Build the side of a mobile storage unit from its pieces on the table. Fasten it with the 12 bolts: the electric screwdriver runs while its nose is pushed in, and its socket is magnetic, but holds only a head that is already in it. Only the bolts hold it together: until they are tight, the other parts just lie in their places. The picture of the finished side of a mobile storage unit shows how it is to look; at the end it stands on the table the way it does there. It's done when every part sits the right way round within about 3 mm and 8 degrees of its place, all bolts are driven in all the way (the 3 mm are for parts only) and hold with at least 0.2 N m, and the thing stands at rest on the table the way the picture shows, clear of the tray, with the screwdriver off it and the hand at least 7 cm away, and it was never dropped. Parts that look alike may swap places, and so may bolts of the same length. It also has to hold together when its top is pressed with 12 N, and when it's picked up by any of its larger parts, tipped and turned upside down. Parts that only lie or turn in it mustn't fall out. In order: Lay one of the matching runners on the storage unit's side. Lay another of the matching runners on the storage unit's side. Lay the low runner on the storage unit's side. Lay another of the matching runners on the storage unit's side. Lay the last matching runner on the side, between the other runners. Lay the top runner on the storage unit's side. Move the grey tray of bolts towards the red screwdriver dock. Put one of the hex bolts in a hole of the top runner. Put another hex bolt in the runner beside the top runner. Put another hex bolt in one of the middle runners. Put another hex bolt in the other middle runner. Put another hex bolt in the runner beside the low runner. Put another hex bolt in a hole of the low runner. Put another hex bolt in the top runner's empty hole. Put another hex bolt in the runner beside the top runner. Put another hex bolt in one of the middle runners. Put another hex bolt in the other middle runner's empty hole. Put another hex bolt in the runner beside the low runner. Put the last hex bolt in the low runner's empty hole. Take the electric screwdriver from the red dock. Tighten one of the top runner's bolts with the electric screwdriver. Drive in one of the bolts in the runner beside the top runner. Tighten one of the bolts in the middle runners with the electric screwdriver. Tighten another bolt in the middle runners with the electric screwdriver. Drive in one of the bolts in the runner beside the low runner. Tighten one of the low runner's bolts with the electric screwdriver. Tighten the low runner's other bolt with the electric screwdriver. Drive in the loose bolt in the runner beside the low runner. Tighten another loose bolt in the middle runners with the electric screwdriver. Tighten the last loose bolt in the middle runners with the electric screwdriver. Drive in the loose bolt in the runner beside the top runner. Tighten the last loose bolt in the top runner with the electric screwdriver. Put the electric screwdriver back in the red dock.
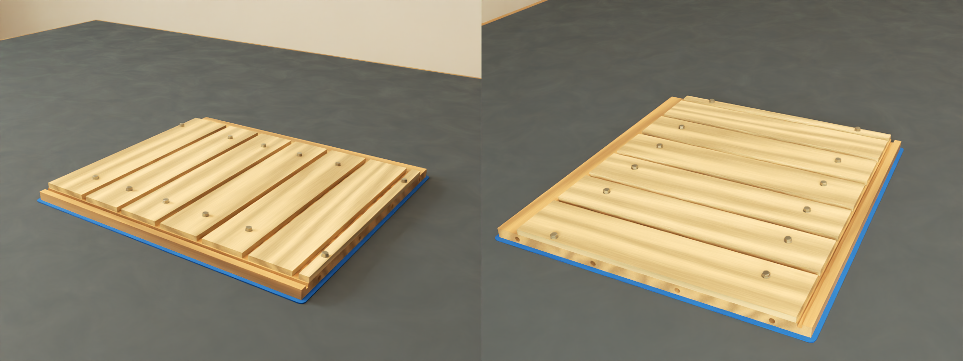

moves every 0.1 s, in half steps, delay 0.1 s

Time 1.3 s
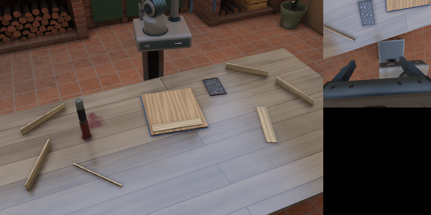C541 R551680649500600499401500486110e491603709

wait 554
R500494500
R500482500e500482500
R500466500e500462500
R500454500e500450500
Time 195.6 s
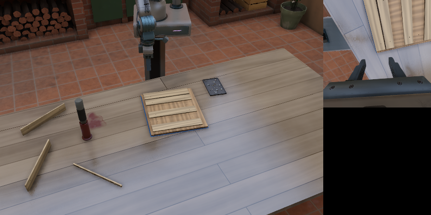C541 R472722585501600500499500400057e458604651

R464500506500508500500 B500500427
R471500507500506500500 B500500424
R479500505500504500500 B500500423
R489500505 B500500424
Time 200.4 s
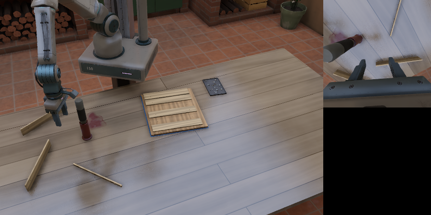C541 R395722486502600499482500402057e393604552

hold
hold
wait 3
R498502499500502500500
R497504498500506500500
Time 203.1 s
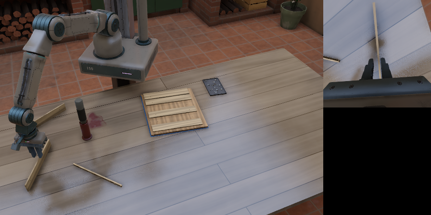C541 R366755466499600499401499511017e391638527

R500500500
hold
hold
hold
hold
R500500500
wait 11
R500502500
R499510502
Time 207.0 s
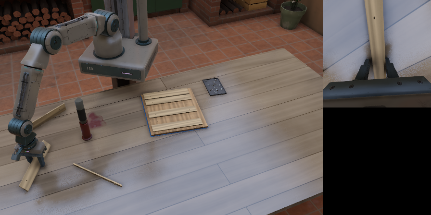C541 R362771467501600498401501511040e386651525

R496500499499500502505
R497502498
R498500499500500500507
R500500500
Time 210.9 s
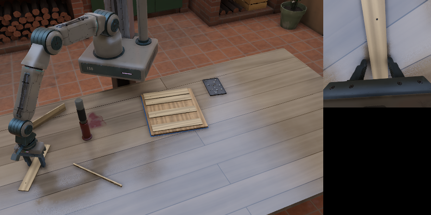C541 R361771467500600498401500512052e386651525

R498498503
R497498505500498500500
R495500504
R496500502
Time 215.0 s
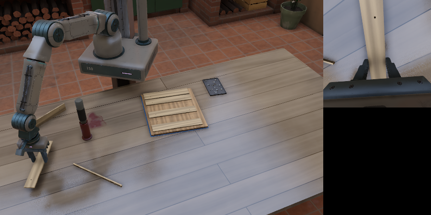C541 R371761465500600498400500501042e394641525

R596466481500474500500
R596474484501472498500
R597482490501472498500
R597486494500472500500
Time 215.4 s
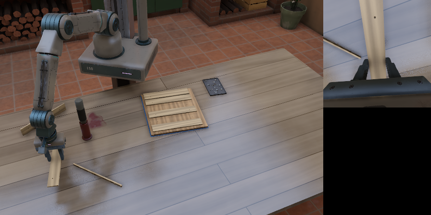C541 R392754461500600499402500481042e404635524

R599488498500472500500
R602490500500470500500
R603490503500470500500
R601492509500470500500
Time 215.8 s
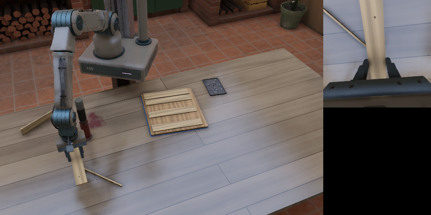C541 R414752461500600499409500459042e415631523

R598494513501468498500
R597494514501468498500
R599496518500468500500
R602496525500468500500
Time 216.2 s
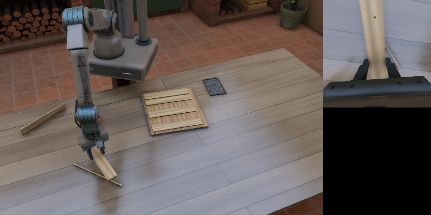C541 R436751463501600499421500439042e425628523

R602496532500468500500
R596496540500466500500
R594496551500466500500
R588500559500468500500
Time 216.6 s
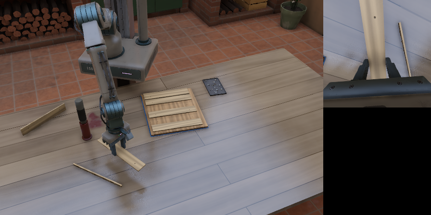C541 R458750471501600499439500421042e436625526

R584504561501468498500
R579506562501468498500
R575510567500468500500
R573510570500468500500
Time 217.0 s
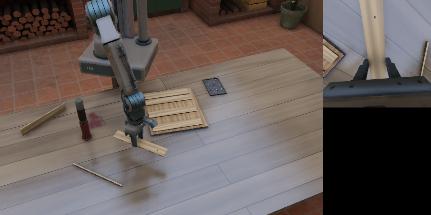C541 R476751484501600500460500408042e446622529

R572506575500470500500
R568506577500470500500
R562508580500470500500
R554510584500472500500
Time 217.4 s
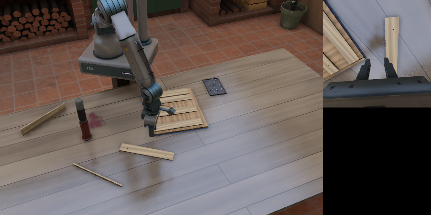C541 R492753501501600500482500402033e457620534

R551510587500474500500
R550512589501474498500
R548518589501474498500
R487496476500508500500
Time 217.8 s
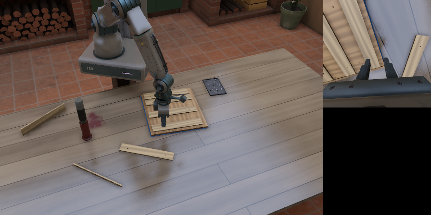C541 R503756520502600500503500400033e469618541

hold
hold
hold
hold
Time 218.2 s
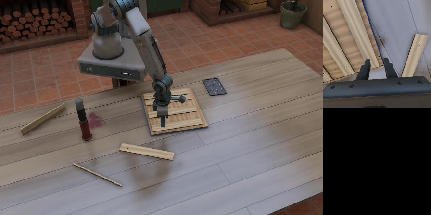C541 R500755514502600500497500400033e464619538

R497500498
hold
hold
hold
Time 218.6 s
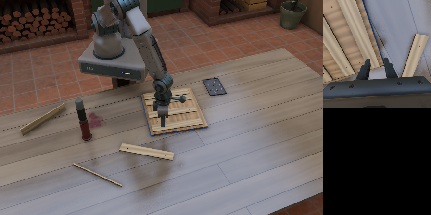C541 R500755514502600500497500400033e464619538

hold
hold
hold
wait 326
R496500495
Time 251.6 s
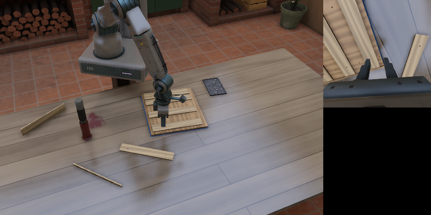C541 R500755514502600500497500400033e464619538

R491498489500502500510
R479498471500506500500
R467496453500508500526
R455498442500512500500
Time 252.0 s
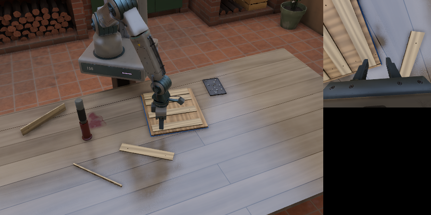C541 R496754508502600500493500400059e460619535

R450498436499514502504
R448508432499516502500
R448522427500514500500
R455534435500512500500
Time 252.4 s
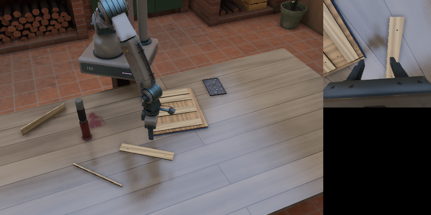C541 R485756493501600500482500402063e451624529

R463540448500510500500
R477536467498508499500
R488528482
R497516493
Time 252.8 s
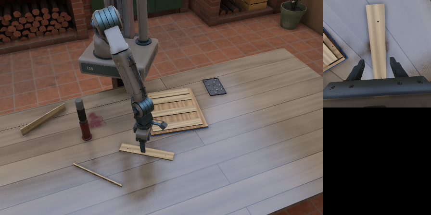C541 R479764485501600499477500403063e448632524

hold
R500500500
hold
R500500500
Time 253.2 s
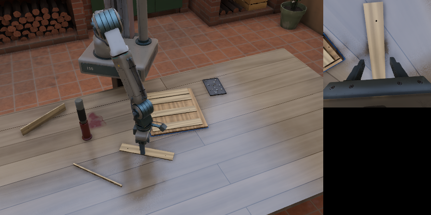C541 R479765485501600499477499403063e448632524

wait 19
R500502500
R500506500
R500512500
R499518502502502501500
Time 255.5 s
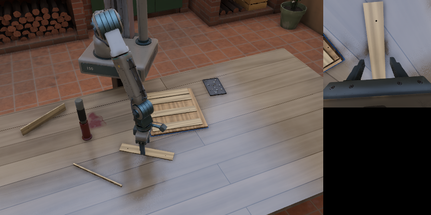C541 R479766485501600499477499403063e449634523

R496520502
R496516502
R497510500
R499506502
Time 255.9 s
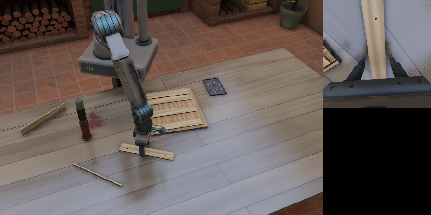C541 R479770485501600500476500403063e449636522

R500504500
R500504500
R500504500
hold
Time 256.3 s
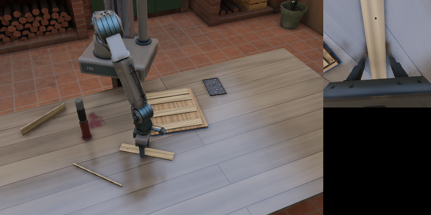C541 R479771485501600500476500403063e450637522

R500502500
hold
R500502500
hold
